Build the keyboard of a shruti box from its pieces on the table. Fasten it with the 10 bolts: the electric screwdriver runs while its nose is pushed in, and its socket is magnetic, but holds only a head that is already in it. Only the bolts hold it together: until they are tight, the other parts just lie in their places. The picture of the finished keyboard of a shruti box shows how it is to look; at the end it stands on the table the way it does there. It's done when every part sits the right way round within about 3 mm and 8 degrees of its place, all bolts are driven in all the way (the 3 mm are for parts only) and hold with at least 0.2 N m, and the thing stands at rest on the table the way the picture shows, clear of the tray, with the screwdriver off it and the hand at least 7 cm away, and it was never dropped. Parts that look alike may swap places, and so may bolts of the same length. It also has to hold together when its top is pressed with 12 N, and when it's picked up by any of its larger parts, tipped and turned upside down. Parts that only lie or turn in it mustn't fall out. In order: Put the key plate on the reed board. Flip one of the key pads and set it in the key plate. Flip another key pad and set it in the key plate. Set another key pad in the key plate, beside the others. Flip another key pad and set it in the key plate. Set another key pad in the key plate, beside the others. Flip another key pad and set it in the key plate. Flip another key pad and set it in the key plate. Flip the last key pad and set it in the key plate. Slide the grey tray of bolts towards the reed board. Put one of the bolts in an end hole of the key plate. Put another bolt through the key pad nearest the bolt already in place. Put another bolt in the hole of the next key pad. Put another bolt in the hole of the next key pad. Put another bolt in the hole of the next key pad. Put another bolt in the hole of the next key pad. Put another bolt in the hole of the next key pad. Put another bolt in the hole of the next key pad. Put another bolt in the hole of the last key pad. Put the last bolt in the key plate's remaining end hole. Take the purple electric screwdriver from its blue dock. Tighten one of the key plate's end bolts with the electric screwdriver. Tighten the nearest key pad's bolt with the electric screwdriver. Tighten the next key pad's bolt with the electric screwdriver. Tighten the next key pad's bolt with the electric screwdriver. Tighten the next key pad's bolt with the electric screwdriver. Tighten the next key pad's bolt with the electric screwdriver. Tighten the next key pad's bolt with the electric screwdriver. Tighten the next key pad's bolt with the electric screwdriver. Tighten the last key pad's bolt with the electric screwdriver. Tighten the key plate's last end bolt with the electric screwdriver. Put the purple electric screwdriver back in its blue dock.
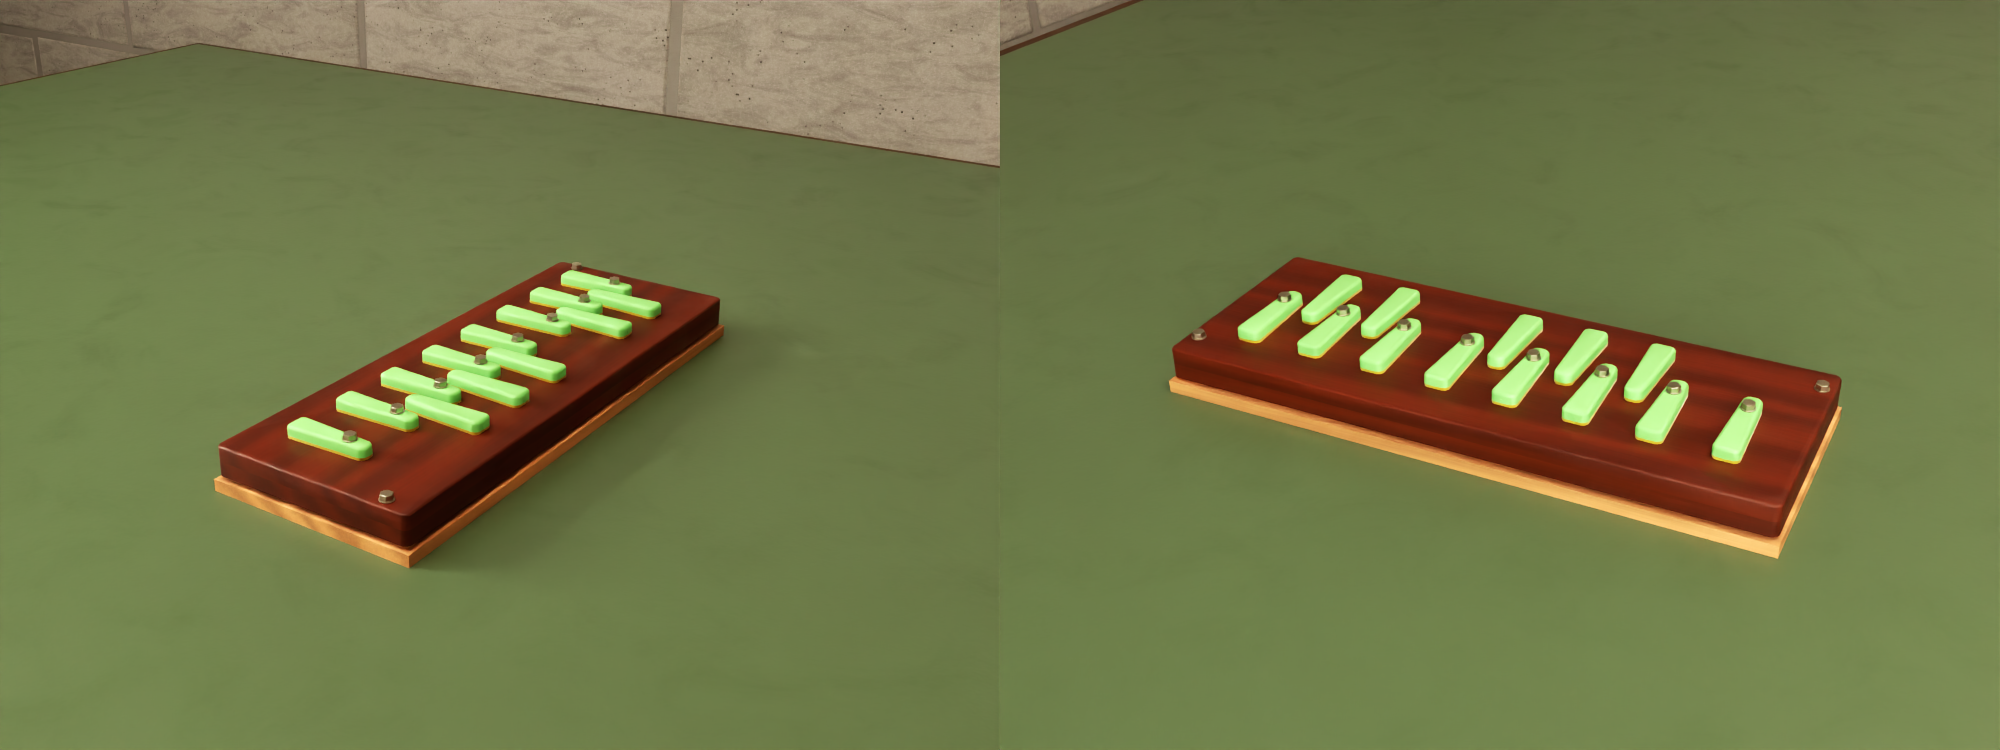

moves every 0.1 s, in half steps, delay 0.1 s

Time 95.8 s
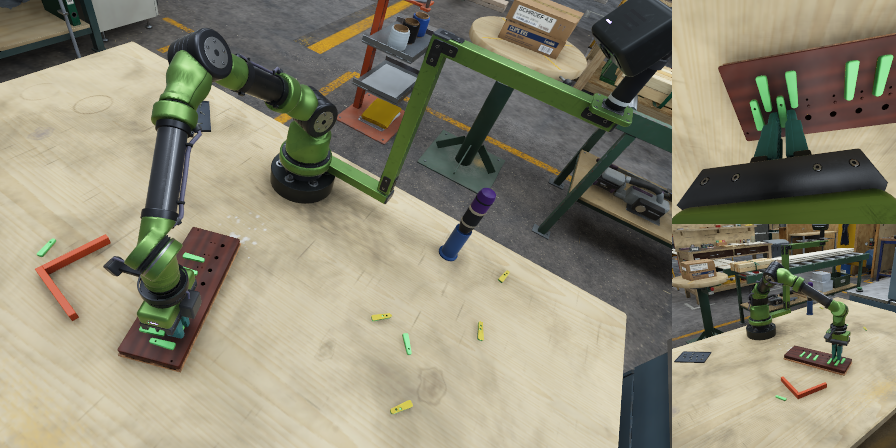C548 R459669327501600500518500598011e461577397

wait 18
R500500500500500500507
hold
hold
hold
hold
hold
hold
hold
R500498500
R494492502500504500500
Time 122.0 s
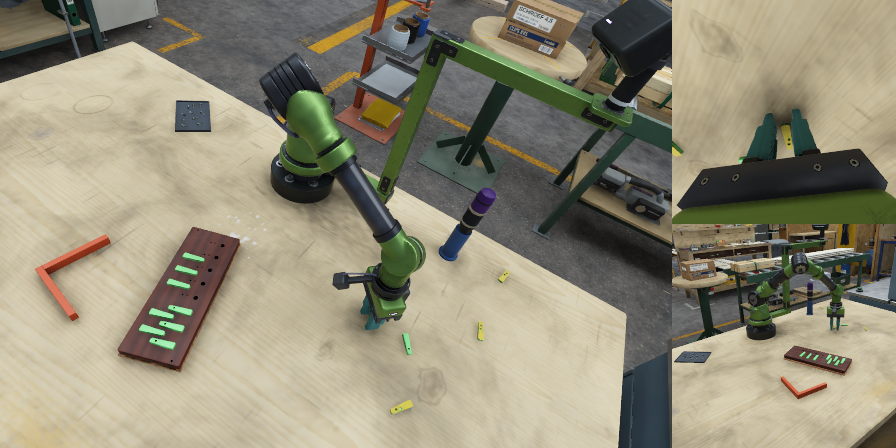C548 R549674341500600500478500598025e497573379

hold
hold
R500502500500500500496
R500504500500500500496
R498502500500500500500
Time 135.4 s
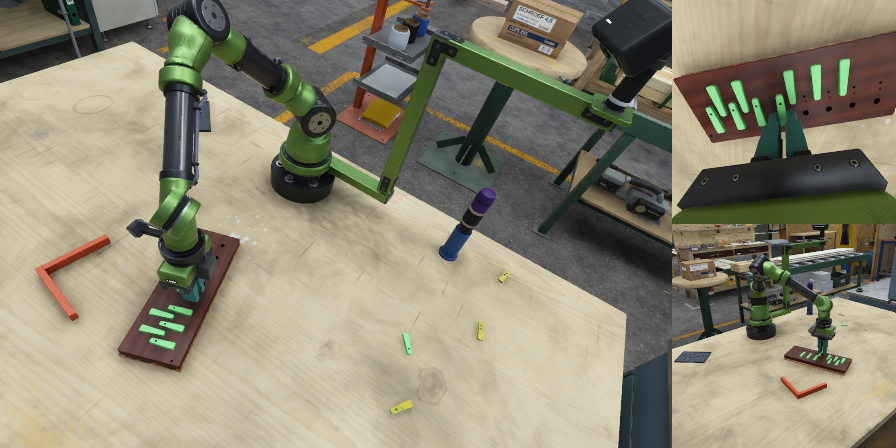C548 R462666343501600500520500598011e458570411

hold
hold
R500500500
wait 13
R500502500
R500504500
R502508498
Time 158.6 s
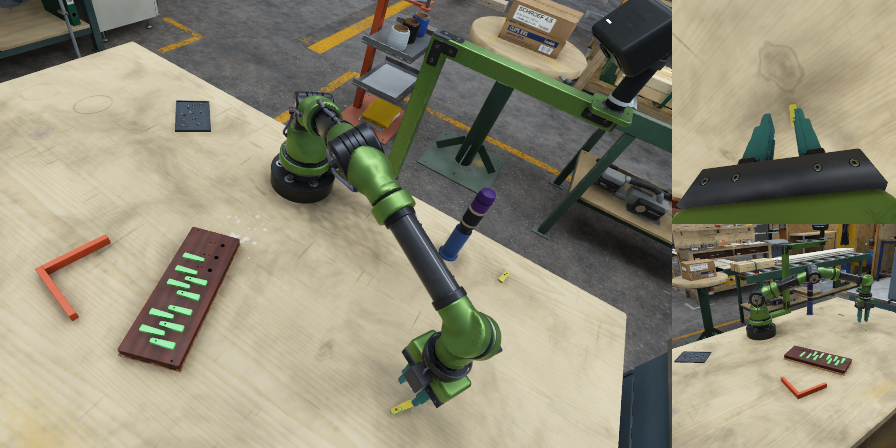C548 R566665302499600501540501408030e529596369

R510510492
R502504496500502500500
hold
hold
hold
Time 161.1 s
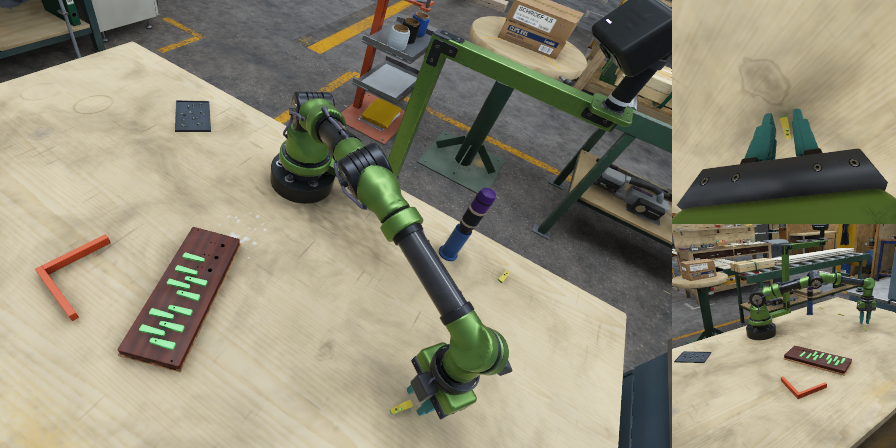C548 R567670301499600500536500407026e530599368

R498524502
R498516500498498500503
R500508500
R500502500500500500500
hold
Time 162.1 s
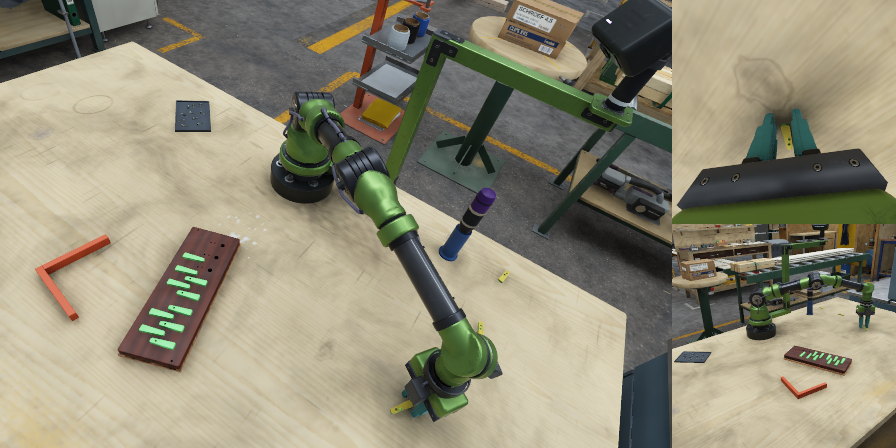C548 R567674301500600500537500407024e530600367

hold
R500502500500500500496
hold
R500502500500500500496
hold
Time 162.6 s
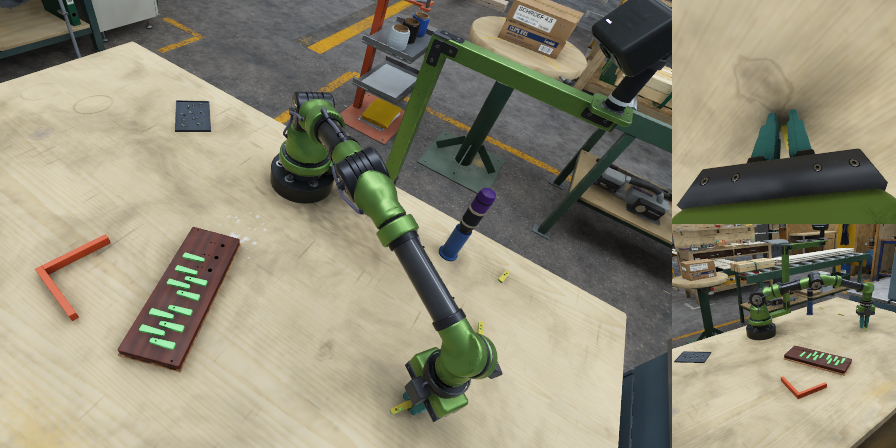C548 R567674301500600500537500407016e530600367

R500502500500500500497
hold
R500502500500500500497
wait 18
R500500500
R498496500
R490478506502492496500
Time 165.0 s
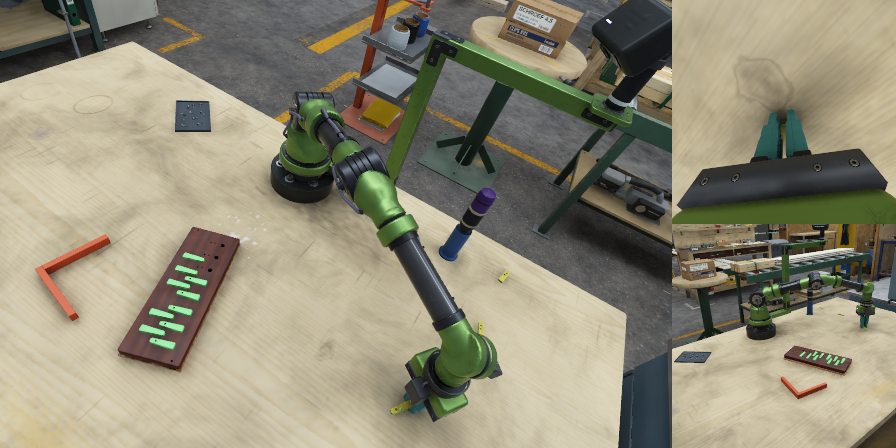C548 R567674302500600500537500407012e529600367

R481458515504482490500
R469440527509470482500e434446507
R458430540515458477500
R448430550521450473500
R443436559525446473500
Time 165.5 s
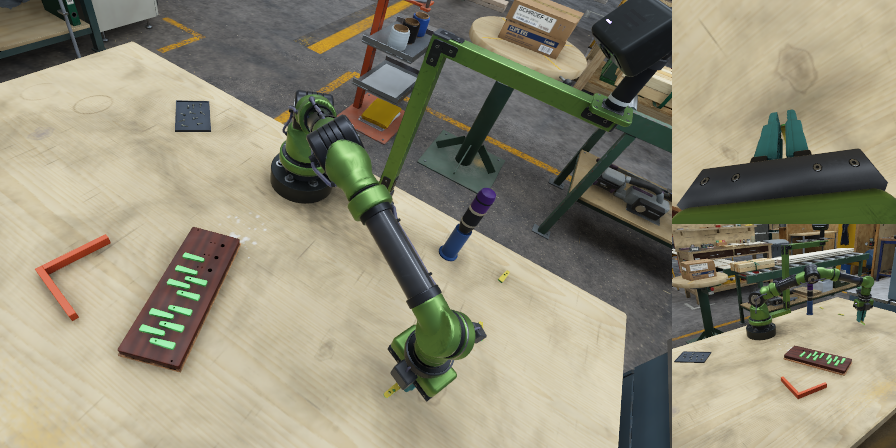C548 R557658310515598513564500423012e513586370

R437452559529442475500
R433470559533440476500
R429486561533438482500
R423494564532436489500
R419498562522434493500e480496505
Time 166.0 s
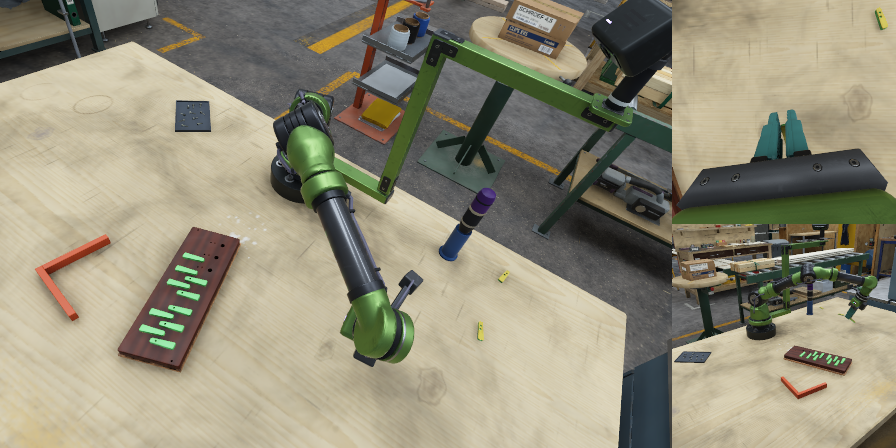C548 R541651325517587546594500465012e504586370

R415502558508432498500
R414500556504434502500
R414500554508436504500
R418502552520440507500
R422504552535444512500
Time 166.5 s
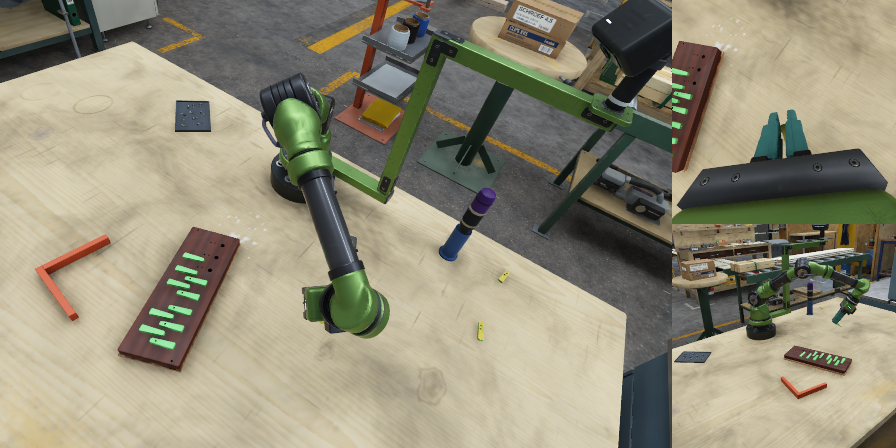C548 R515651342482580557595500530012e498577376

R428510547545448520500
R434516541547450528500
R438520537548452534500
R436522535544454538500
R439522531538458540500e543534482
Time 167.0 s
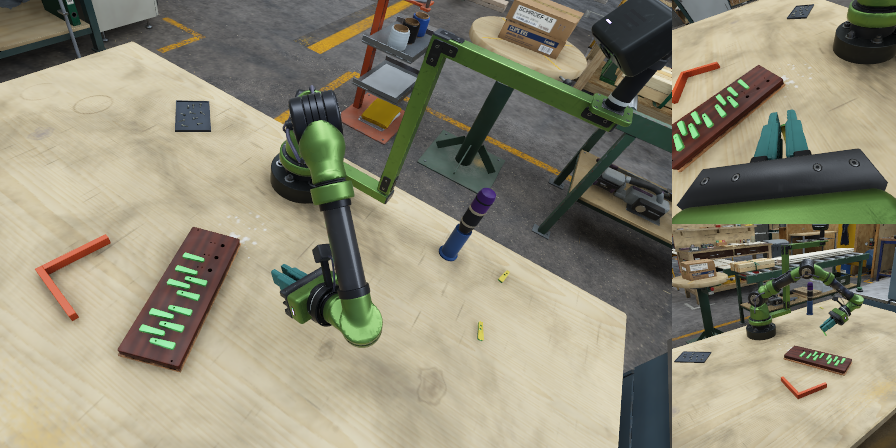C548 R499655353441547566574500567012e508580373

R447520528534462538500
R463522520523472529500
R480522511513484517500
R492520504
R500514500
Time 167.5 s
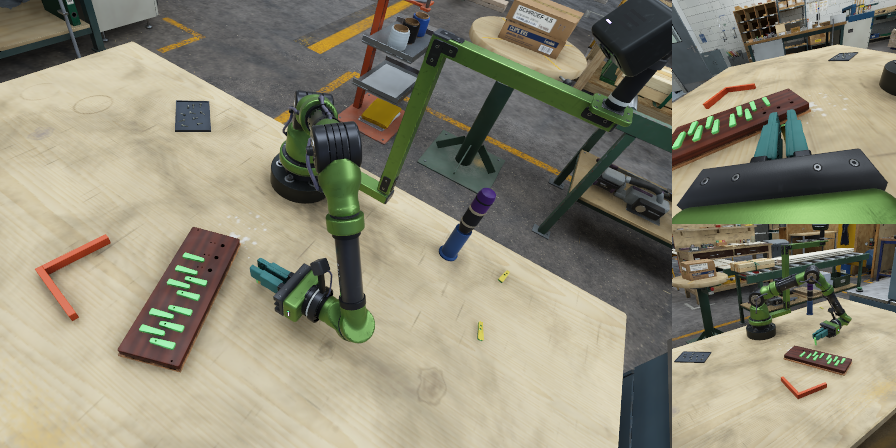C548 R488661358417514554555500584012e516589369

R506510496
R512506493
R514502491
R518504489
R517506487
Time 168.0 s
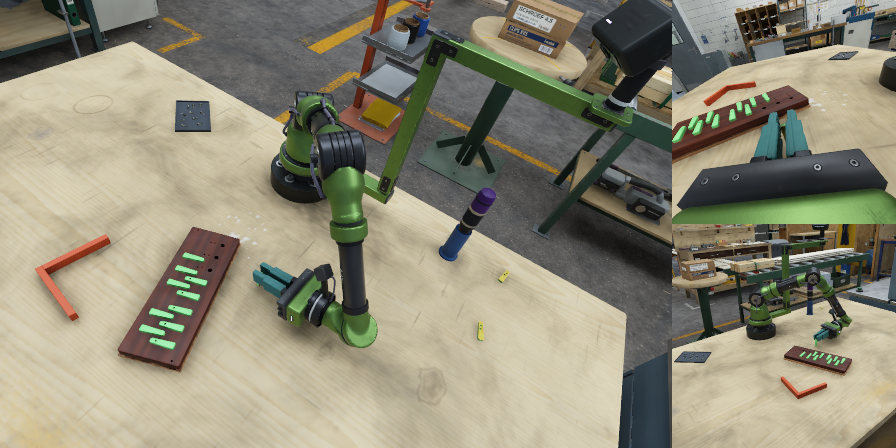C548 R491662356417513554555500584012e519592368

R518508489
R514508493
R508506496
hold
hold
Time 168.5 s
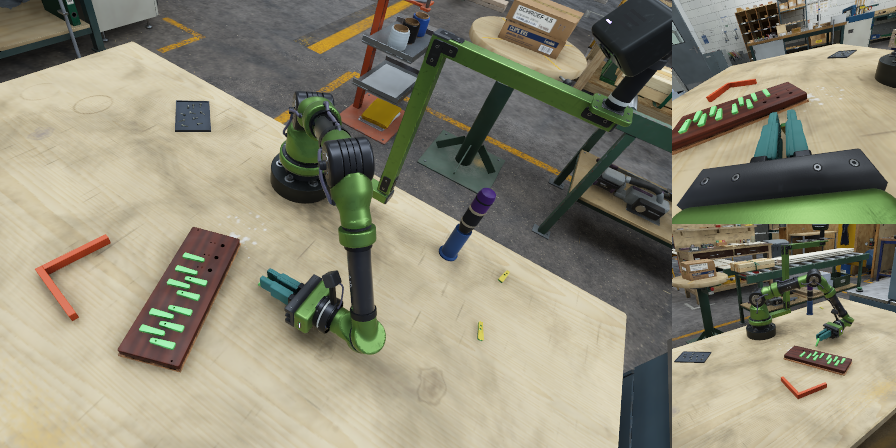C548 R494663354417514554555500584012e522594368

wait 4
R500502500498500498500
R500504500498500496500
R500506500491500486500
R502510498481500471500e434464507
R502514498474500457500
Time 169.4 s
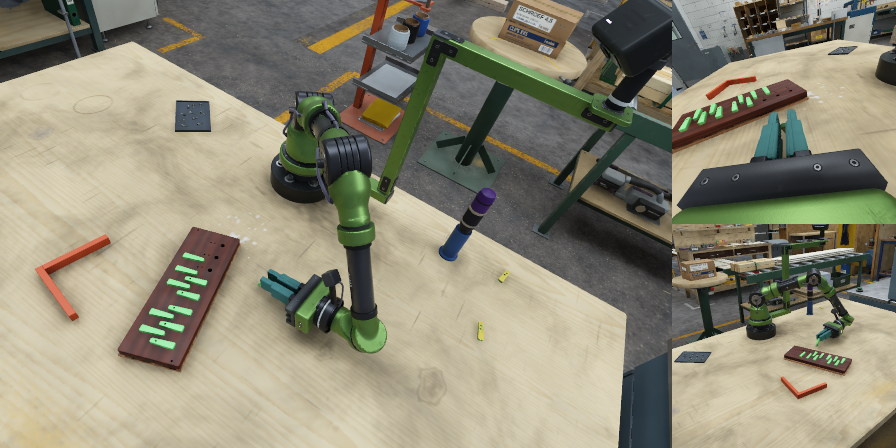C548 R494664354418519553555500584012e520593368

R502516498468500449500
R504518496465500446500
R504520498465502446500e388456545
R502520498463502446500
R502520498463500444500
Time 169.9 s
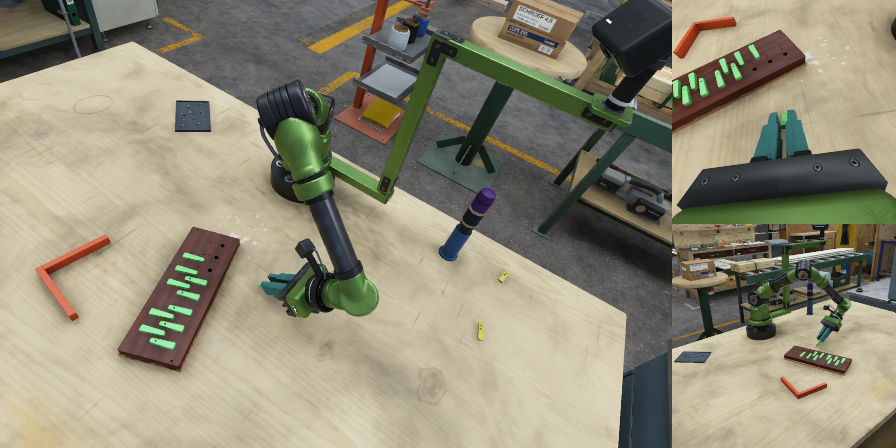C548 R496668353441571538554500584012e488577379

R504520498465500444500e391480571
R504520498465502446500
R502518500466502448500
R502516500468500451500e408514580
R502512500476500461500
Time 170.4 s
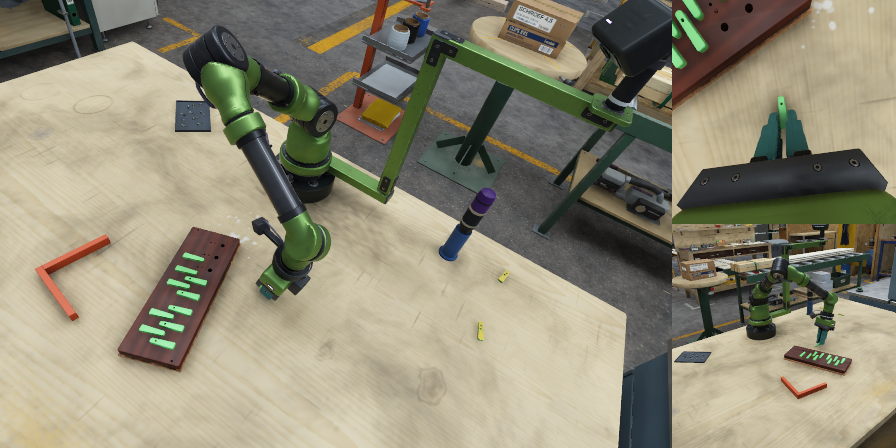C548 R496673353485598509554500584012e460575400

R502506500485500477500
R500502500494500490514
R500502500498500498505
hold
hold
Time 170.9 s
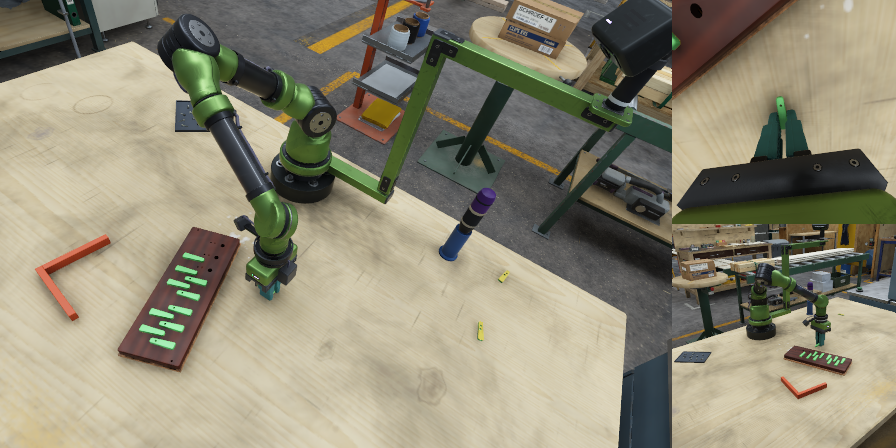C548 R497674352500600499554500584012e455577405

hold
R500500500
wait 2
R502502498
R504502498
hold
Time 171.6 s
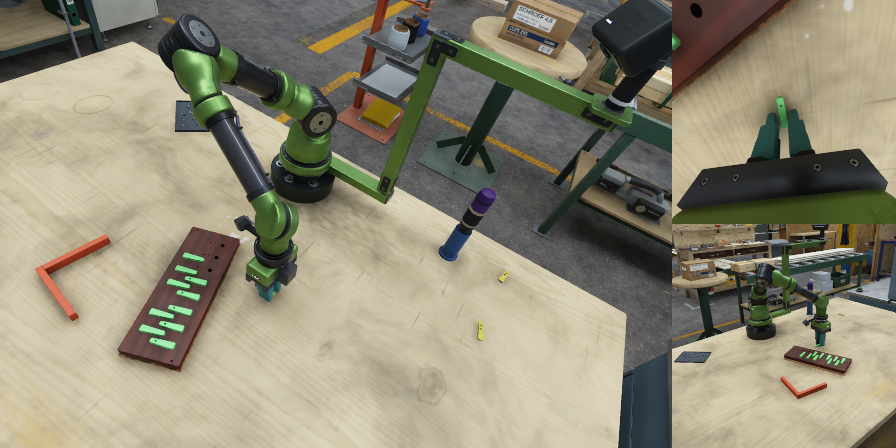C548 R497674352500600500554500584017e455577405

R504504498
R502504498500500500496
hold
hold
hold
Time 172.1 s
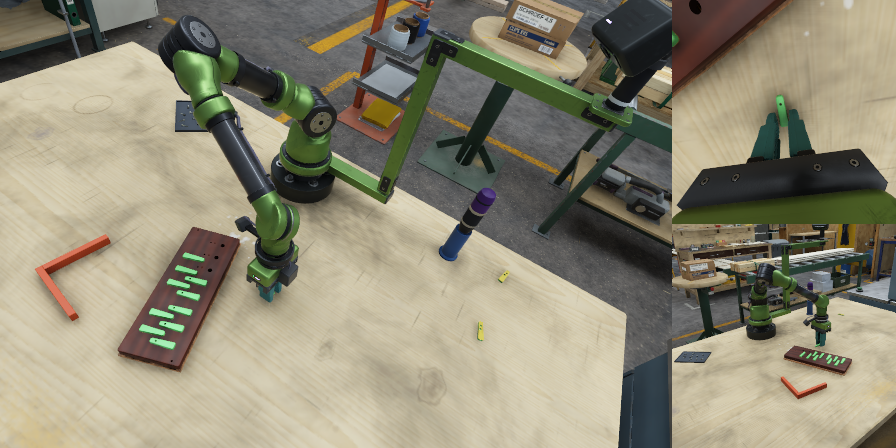C548 R497674352500600500554500584017e455577404

R502504500500500500496
hold
R500504498500500500497
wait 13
R502502498
R500498498
R496486500
R488472503500498500500
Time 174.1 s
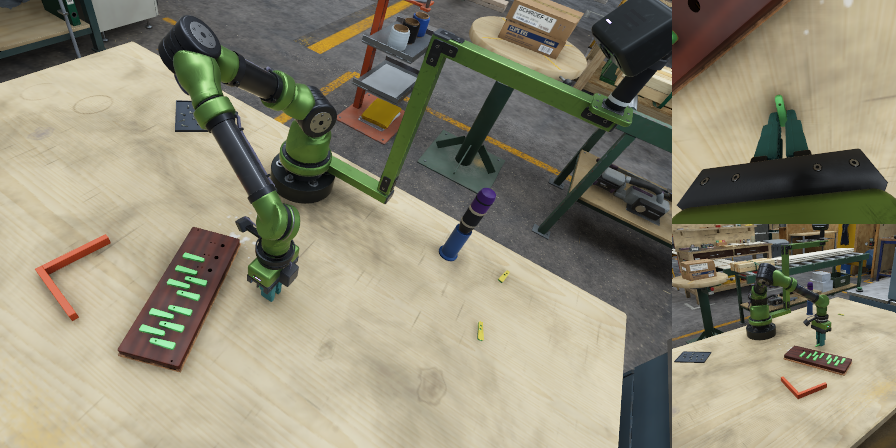C548 R497674352500600500554500584012e455577404

R476456505500492500500
R460446510500486500500e490478550
R443452513500480500500
R427466515500476498500
R415484516500472500500
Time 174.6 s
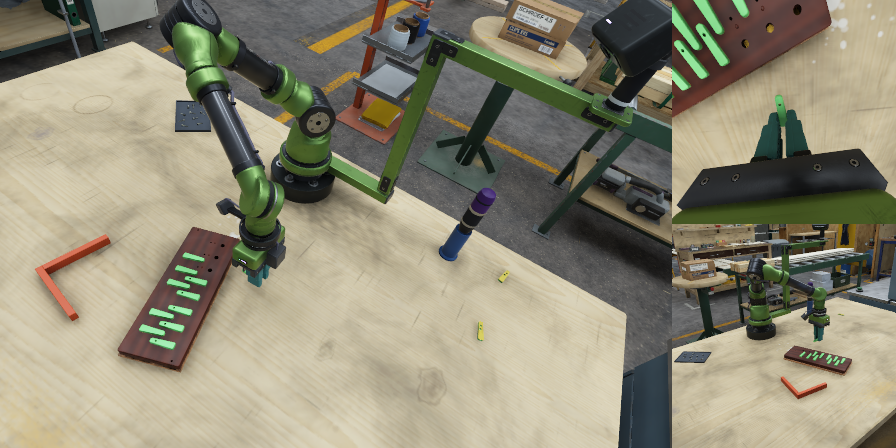C548 R486662354500600500543500590012e453571419

R413502518500472500500e478510545
R425516517502474500500
R441524515500480500500
R464524510500488502500
R484518505500494502500
